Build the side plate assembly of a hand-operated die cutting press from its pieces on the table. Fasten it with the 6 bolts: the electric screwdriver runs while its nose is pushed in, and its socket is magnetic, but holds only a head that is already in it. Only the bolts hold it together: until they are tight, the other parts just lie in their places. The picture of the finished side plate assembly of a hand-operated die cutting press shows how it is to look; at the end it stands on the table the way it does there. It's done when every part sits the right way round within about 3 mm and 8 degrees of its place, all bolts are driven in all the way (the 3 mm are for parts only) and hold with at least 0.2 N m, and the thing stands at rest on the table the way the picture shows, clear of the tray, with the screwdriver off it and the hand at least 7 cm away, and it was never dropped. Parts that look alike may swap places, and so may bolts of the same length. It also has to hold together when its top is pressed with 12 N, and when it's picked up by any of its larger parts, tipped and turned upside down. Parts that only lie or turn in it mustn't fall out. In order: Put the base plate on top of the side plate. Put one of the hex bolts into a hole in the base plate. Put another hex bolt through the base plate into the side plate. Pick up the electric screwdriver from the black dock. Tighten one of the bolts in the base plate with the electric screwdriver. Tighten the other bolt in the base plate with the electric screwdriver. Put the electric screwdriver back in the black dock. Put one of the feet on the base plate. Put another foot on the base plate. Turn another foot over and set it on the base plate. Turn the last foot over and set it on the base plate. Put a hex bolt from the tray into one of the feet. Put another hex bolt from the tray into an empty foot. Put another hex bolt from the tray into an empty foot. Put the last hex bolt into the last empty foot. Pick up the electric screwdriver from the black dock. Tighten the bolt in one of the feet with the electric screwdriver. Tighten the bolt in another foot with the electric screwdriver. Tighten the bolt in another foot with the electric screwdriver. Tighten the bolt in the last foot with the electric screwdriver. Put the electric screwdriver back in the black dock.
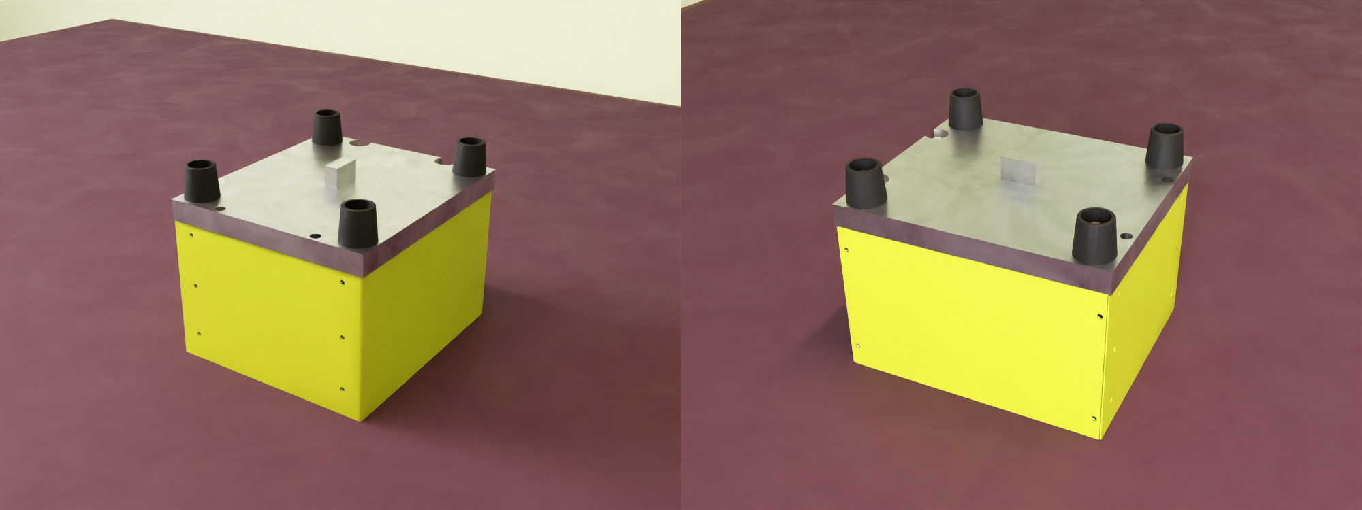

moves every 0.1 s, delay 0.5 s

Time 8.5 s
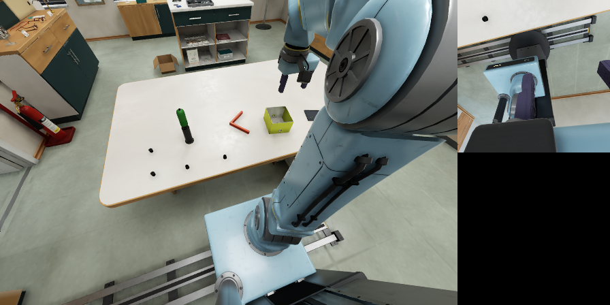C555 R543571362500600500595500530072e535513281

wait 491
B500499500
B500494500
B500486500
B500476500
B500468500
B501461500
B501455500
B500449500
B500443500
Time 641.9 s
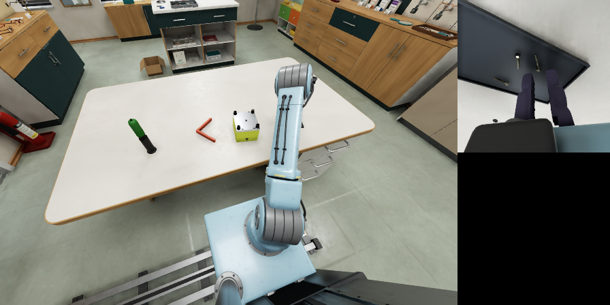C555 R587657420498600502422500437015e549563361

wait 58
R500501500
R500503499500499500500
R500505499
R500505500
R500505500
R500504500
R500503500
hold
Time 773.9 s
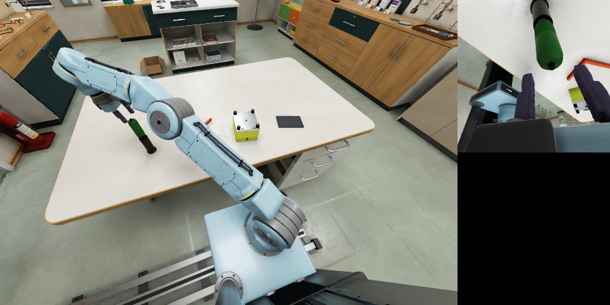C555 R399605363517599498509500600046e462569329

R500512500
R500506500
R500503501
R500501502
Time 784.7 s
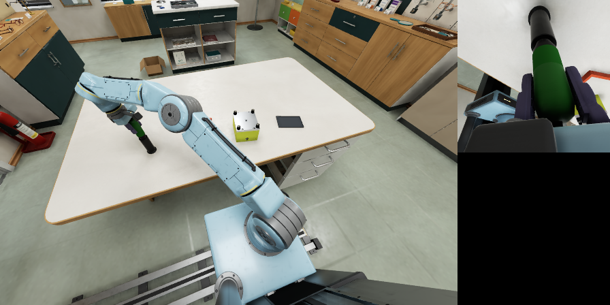C555 R399621364517599498509500600036e466571336

R526453483
R528453482
R527454481
R525452484
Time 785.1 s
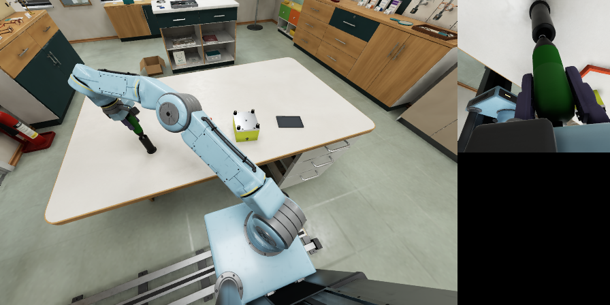C555 R400612363517599498509501600036e467567333

R525450485
R525451484
R525451483
R525451483e516480482
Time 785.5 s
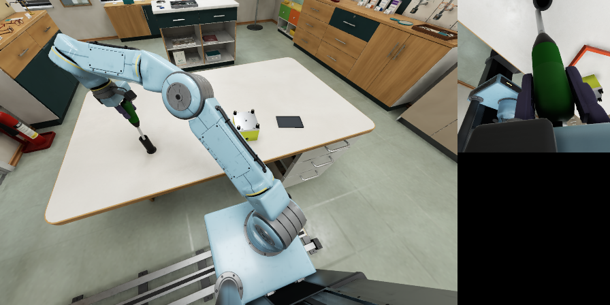C555 R409592358516599499509500600036e477552330

R524452484
R522457487
R519465487
R515481489
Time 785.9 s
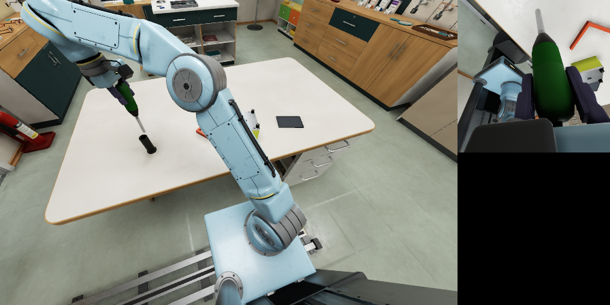C555 R421572351517599498509501600036e486540322

R511492493e510491489
R506497496
R501499498
hold
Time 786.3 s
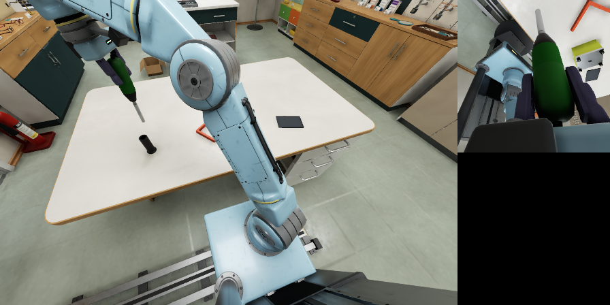C555 R431551344517599498509501600036e491532314

hold
hold
hold
hold
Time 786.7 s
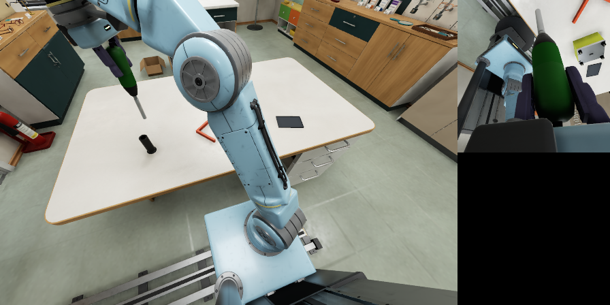C555 R436546340517599498509501600036e494528309

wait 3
R501499499501502500500
R501498498501505501500
R501497498500508502500
R501496498500511502500e502497494
R501496497501514502500
R502495495501516503500e504495491
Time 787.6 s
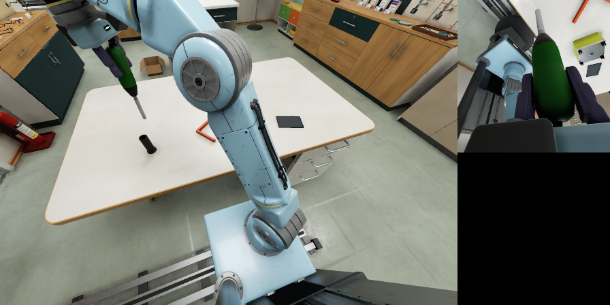C555 R436546340517599498509501600036e494528309

R503494496501518503500
R503493496502519503500e505495490
R503493496502521503500
R504492496502521503500e506494488
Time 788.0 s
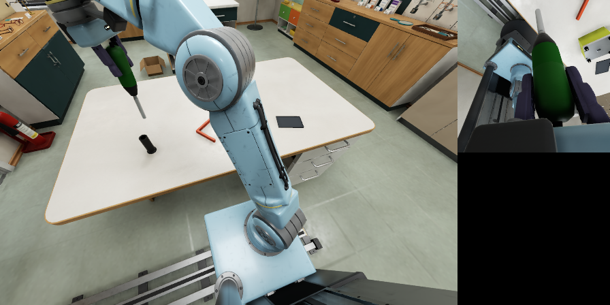C555 R436546340514599496521501598036e495528308

R505491498503521503500
R505491498503521503500e505494487
R505492499503521502500
R504492498503519502500
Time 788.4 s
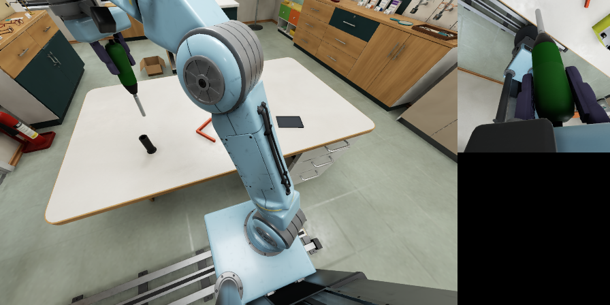C555 R437543338509599495547500588036e498525304

R504492499502515501500e502497492
R504493500502512501500
R502495499501509501500
R502497500501505500500
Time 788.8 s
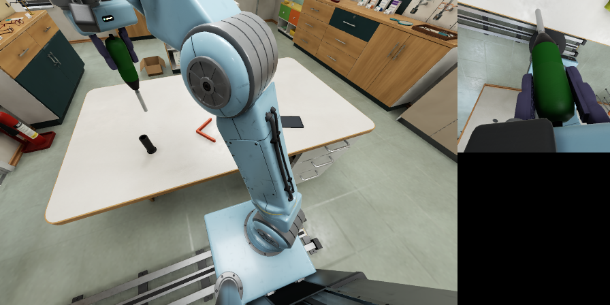C555 R439540337503600496572501569036e500523299

hold
R500500500500500500500
hold
hold
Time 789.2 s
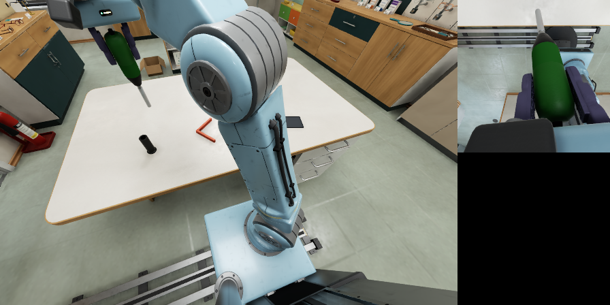C555 R440537336500600499587500549036e502521296

hold
hold
hold
hold
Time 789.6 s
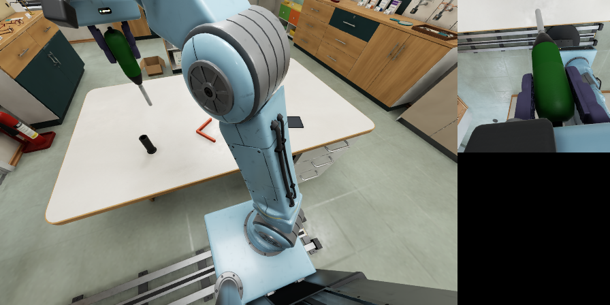C555 R441537336500600500589500545036e502521296

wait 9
R503497502
R508495505
R517502511
R525514517499501499500
R532522523498501499500
R536525527498500499500
R538525527498500498500
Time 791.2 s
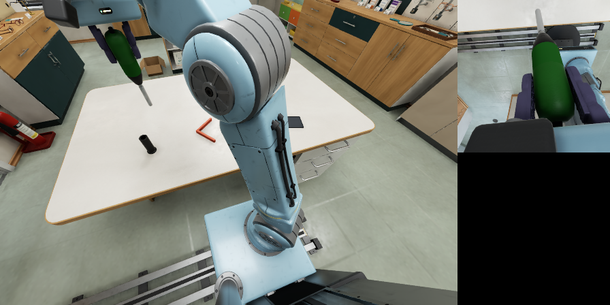C555 R441536337500600500589501545036e502521296

R537525527498500498500
R537526527498500498500
R540526527497500498500
R540524526497500498500
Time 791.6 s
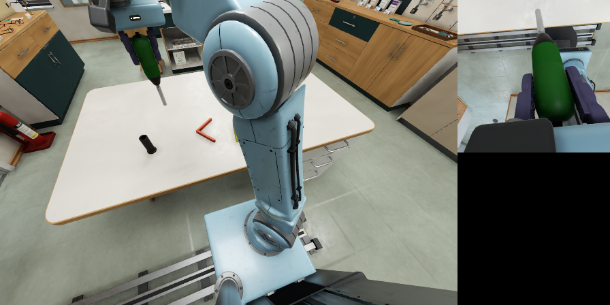C555 R451542344500600498589501545036e509519295

R539525527498500498500
R538525527498500498500
R538526528497500498500
R539527527497500498500
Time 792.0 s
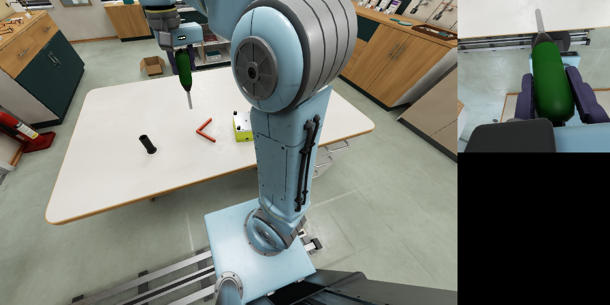C555 R468554356502600494589501545036e516517296

R538528525498500498500
R534529522498501498500
R529530519e497508518
R522529516499500499500
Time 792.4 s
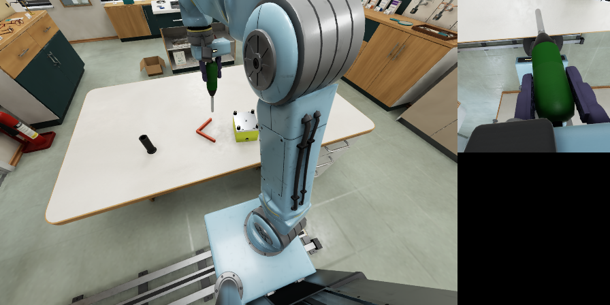C555 R485565368504599490589501545036e518518300

R514526510
R507521506
R503515503
R500509501
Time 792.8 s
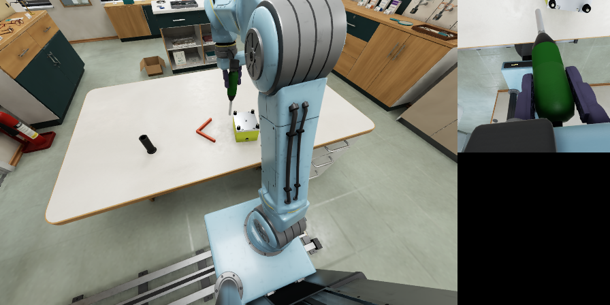C555 R501578379507599486589501545036e519520308

hold
hold
hold
hold
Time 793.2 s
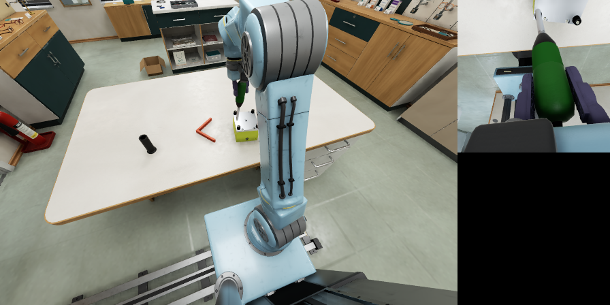C555 R508590384507599484589501545036e518523314

hold
hold
hold
hold
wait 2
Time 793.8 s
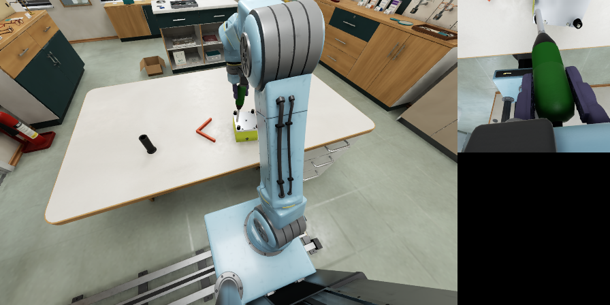C555 R508593384507599485590500545036e518523314

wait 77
R502499498499496500500
R505500495499489499500
R507500492500483499500
R506500491501481500500
R507501491501481500500
R508501492500482500500
R506501493500485500500
R503500497500493500500
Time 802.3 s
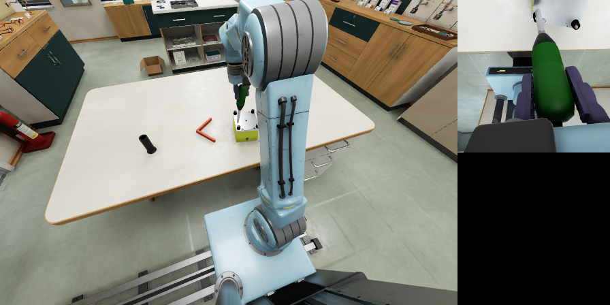C555 R510593383510598485584500554036e518523314

R501500499
R500501500
R499501500
hold
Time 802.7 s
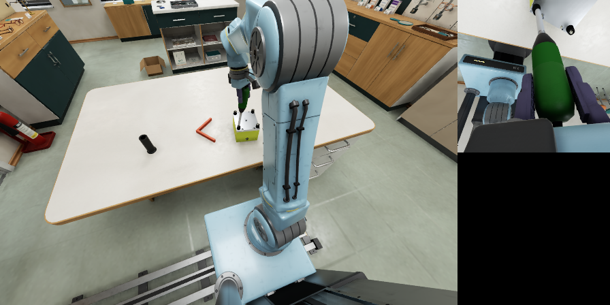C555 R513594379513598488566500576036e521520309

R500500500
hold
hold
hold
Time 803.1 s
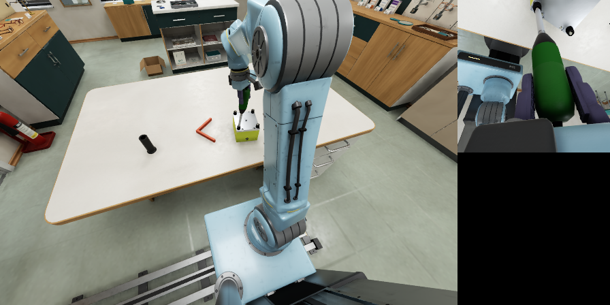C555 R513594379513598489563500578036e522520308

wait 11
R499499501
hold
hold
hold
hold
hold
hold
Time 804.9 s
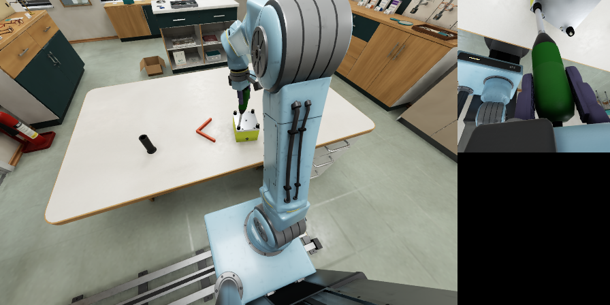C555 R513595379513598489563500578036e521520308

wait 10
R500500500
R500501501
R500501501
hold
R500501500
hold
hold
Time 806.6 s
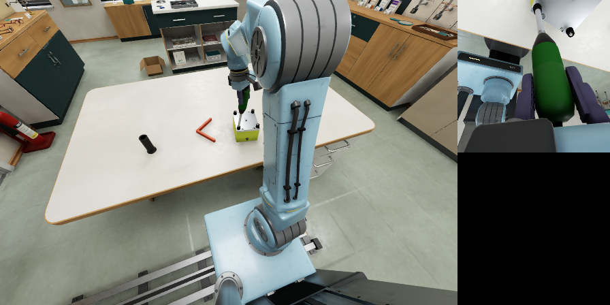C555 R513595379513598489563500578036e521520309

hold
hold
hold
hold
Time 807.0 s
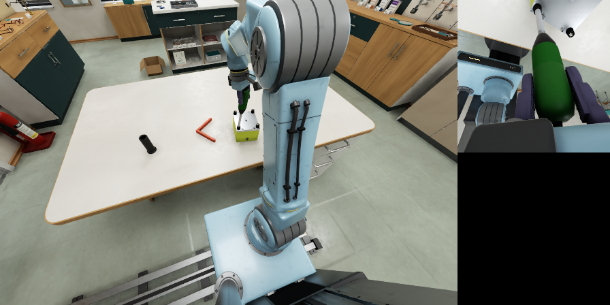C555 R513595379513598489563500578036e521520309

hold
hold
hold
hold
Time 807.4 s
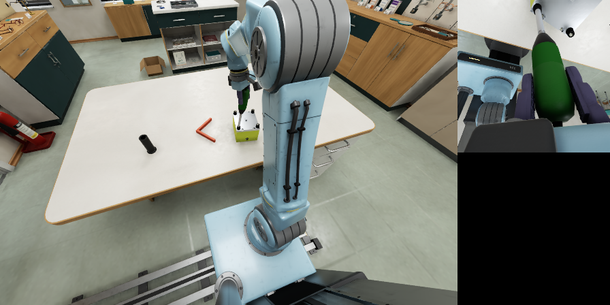C555 R513595379513598489563500578036e521520309

hold
hold
hold
hold
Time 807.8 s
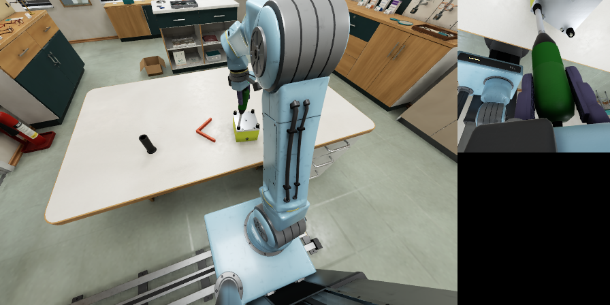C555 R513595379513598488563500578036e521520309

hold
hold
hold
R500499500
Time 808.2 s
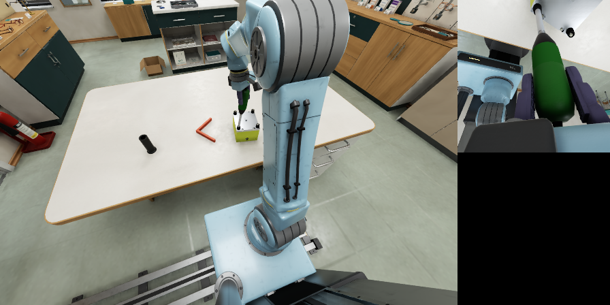C555 R513595379514598488563500578036e521520309

hold
hold
hold
R500500500
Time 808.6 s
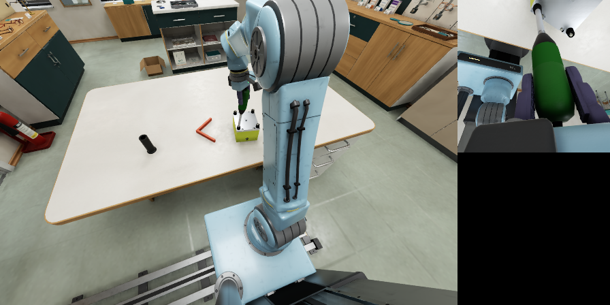C555 R513595379514598489563500578036e521520309

R500501500
hold
hold
hold
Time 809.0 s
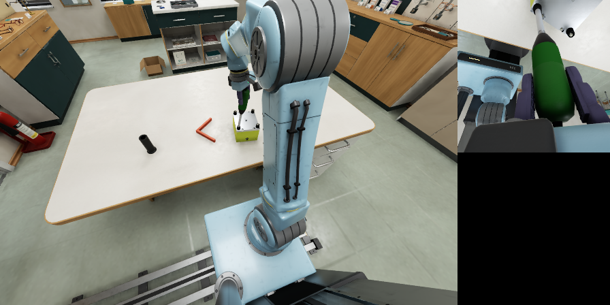C555 R513595379513598489563500578036e521520309

hold
hold
hold
hold
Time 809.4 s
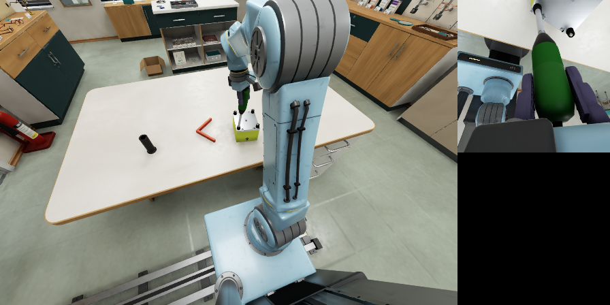C555 R513595379513598489563500578036e521520309

hold
hold
hold
hold
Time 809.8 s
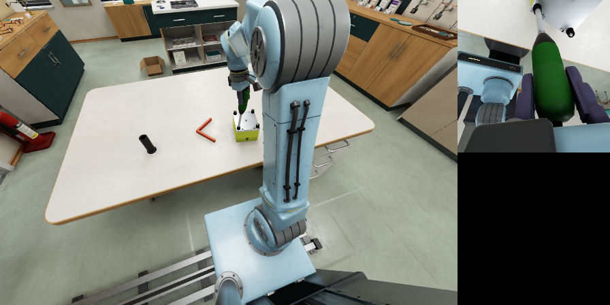C555 R513595379514598489563500578036e521520309

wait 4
R500502500
R500503500
R500503501
R500503501
R500504501
hold
R500503500
R500503500
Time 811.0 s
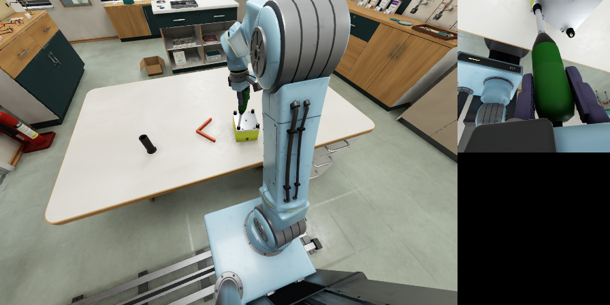C555 R513596379513598489563500578036e521520309

R500504500
hold
hold
hold
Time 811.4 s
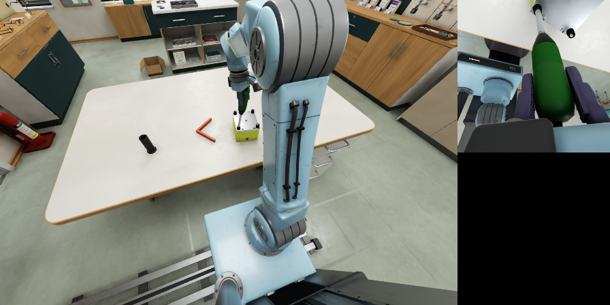C554 R513596379513598489563500578036e521520309

R500504501
hold
hold
R500504500
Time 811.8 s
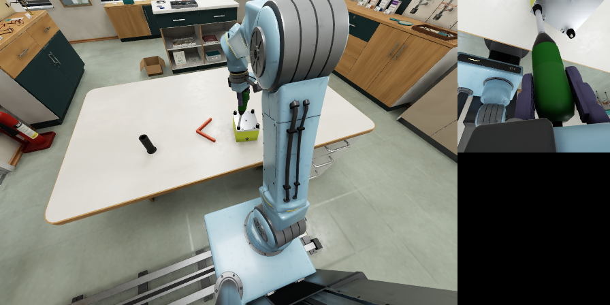C554 R513597379513598489563500578036e521520309

hold
hold
hold
hold
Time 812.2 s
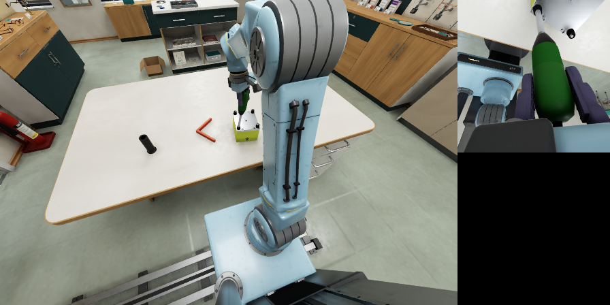C554 R513597379514598489563500578036e521520309

hold
hold
Re506500503
hold
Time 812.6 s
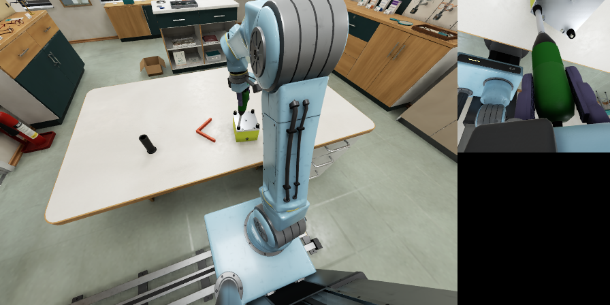C554 R513597379514598489563500578036e521520309

hold
hold
hold
hold
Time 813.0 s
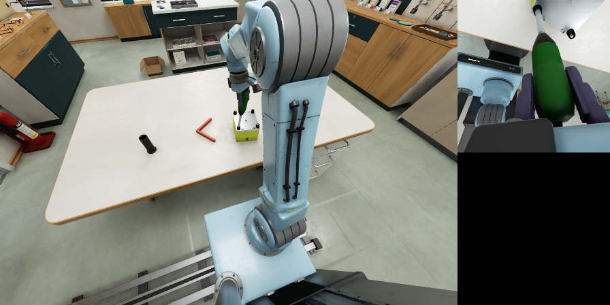C554 R513597379514598489563500578036e521520309

R500504501
hold
hold
R500504500
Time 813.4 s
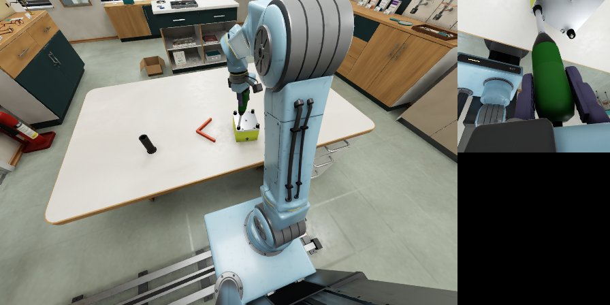C554 R513597379514598489563500578036e523520310

hold
hold
hold
R500504501
